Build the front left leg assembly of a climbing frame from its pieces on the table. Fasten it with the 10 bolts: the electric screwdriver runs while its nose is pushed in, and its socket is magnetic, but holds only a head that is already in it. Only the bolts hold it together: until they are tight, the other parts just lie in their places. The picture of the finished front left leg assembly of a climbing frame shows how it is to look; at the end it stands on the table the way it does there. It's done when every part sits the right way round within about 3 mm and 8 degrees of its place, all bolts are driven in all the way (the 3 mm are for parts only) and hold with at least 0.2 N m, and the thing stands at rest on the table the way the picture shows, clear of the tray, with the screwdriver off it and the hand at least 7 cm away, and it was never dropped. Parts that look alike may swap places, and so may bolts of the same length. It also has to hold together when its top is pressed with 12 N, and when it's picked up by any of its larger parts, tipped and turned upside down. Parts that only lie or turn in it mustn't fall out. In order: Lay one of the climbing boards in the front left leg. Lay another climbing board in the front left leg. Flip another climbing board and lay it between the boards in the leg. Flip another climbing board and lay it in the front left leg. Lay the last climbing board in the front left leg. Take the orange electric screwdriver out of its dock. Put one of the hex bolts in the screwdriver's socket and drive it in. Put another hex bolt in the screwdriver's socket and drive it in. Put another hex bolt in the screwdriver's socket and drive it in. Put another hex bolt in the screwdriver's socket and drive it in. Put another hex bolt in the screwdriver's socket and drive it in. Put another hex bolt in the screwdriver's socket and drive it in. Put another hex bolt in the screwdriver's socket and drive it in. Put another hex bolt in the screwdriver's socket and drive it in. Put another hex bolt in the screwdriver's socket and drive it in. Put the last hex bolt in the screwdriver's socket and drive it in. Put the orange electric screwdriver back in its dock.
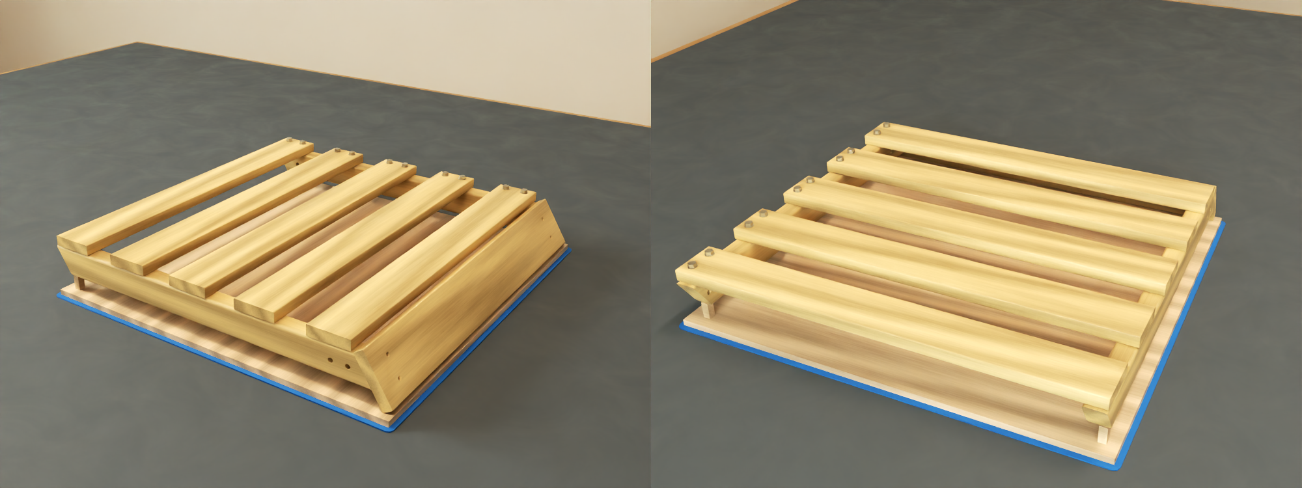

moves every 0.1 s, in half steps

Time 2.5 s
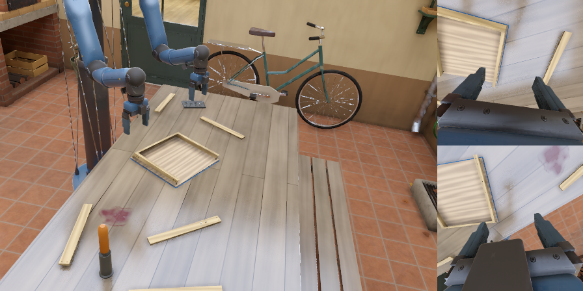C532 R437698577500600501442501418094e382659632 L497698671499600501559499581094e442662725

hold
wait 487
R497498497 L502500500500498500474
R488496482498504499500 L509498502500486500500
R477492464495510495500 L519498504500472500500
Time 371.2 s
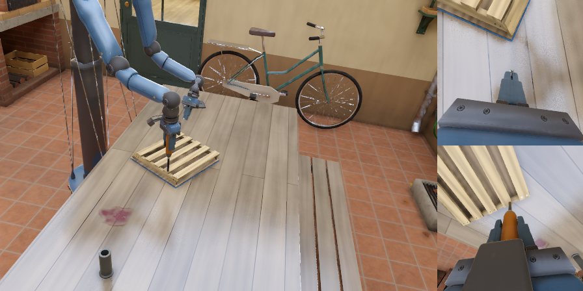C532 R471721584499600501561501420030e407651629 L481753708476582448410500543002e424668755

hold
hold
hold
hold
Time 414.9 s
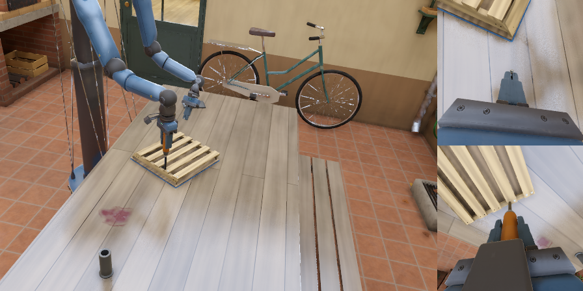C532 R468721586499600500560500420030e402655632 L481752708476582448409500542002e425668755

hold
hold
hold
hold
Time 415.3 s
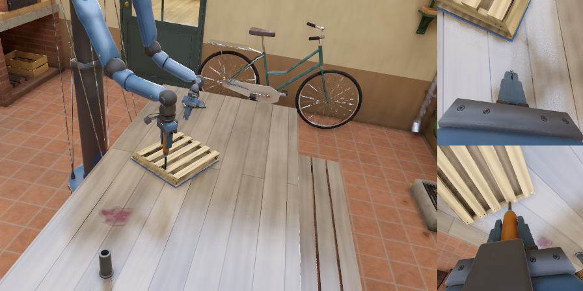C532 R468721586499600500560500420030e402655632 L481752708476582448409500542002e425668755

hold
hold
hold
hold
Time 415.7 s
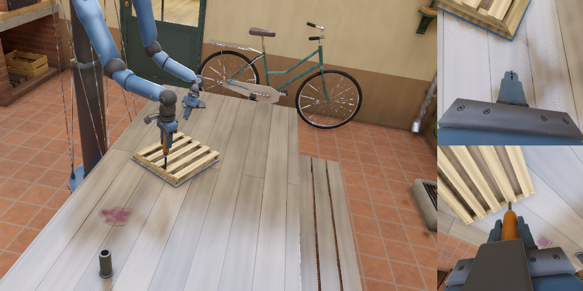C532 R468721586499600500560500420030e402655632 L481752708476582448409500542002e425668755

hold
hold
R498504500
R498498500
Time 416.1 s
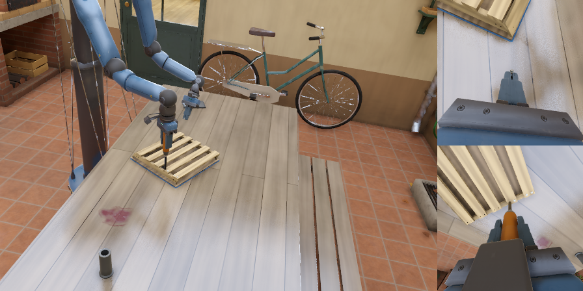C532 R467721586499600500560500420030e402655632 L481752708476582448409500542002e425668755

R500494500
R500490500 L500500500
R500476500
R500462500
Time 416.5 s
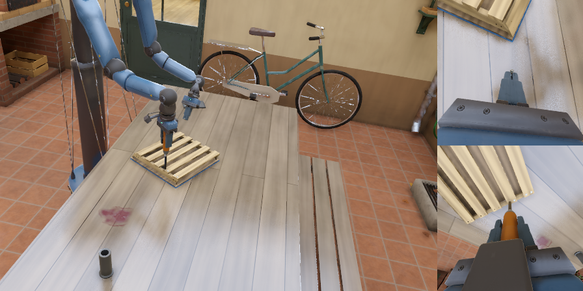C532 R468720586499600500560501420030e402655632 L481753708475582448409500542002e425668755

R498462500
R498466500
R498474500
R500484500
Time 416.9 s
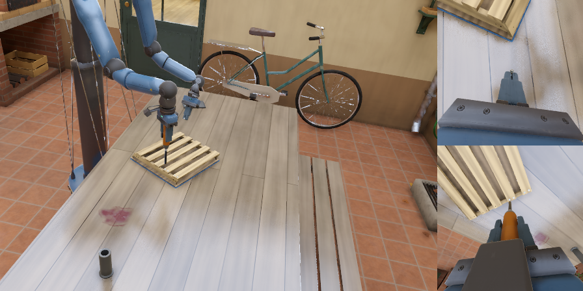C532 R467712586500600500560500420030e402655632 L481753708476582448409500542002e425668755

R500492502
hold
hold
hold
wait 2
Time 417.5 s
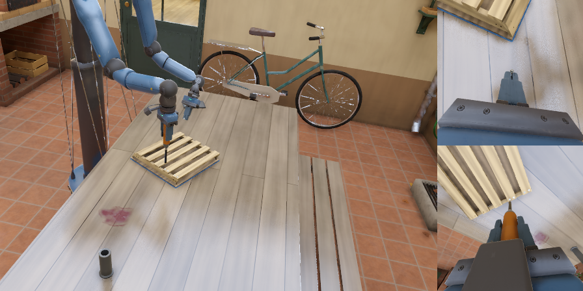C532 R467711586499600500560500420030e402655632 L481753708476582448409500542002e425668755

hold
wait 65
R503500512501504498500
R509504531505510495500
R516510558510516491500
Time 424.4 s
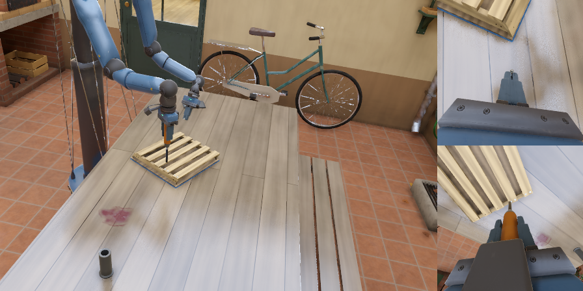C532 R469712589501600502557500418030e401656634 L481753708476582448409500542002e425668755

R519514580514524489500
R521514596518530488500
R520512602520532489500
R517508605522532491500
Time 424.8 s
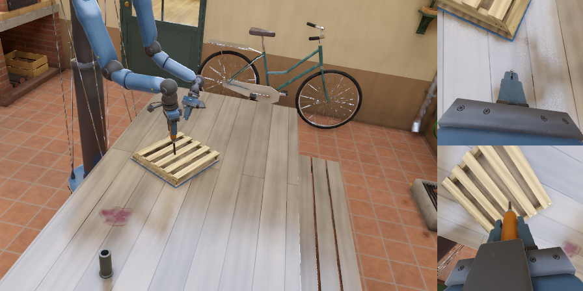C532 R473715609511599512539507408030e397661641 L481753708475582448409500542002e425668755

R510506604525530492500
R504504604527530494500
R500500603530532495500
R496494604531530499500
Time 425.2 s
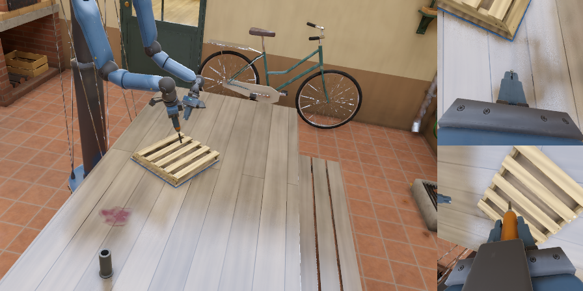C532 R475716632521594528517524404030e389665649 L481753708475582448409500542002e425668755

R490492603531528501500
R487494602530528503500
R487496602530528507500
R487500600531528509500
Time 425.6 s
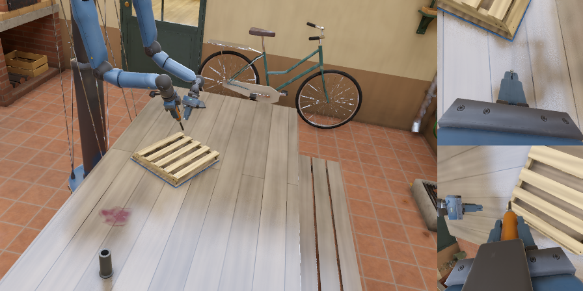C532 R473715654526587543495545411030e381668655 L481753708476582448409500542002e425668755

R486504598531526511500
R483508592530524513500
R483510582526520514500
R489512564519516512500
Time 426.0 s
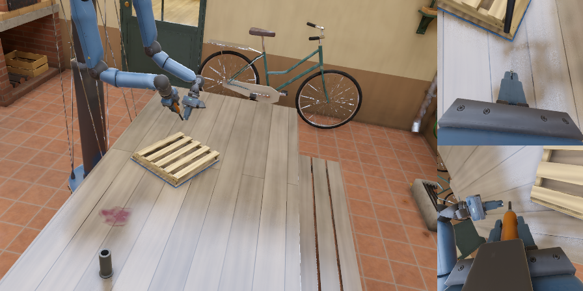C532 R470717672527580554477560423030e375669659 L481753708476582448409500542002e425668755

R494512545512510507500
R497508523507504503500
R500504508
hold
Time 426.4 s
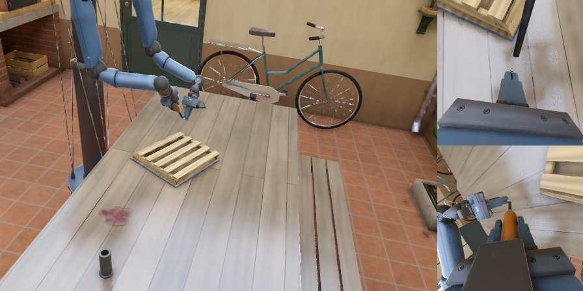C532 R469719681526576559469565430030e373669659 L481753708476582448409500542002e425668755

hold
hold
hold
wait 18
R501500506
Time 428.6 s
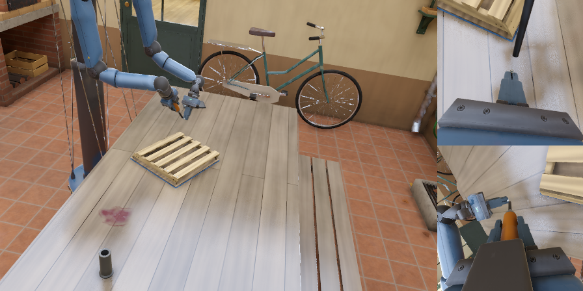C532 R469719681527576559469565430030e373669659 L481753708476582448409500542002e425668755

R506504517
R509506520
R506508517
R505508511
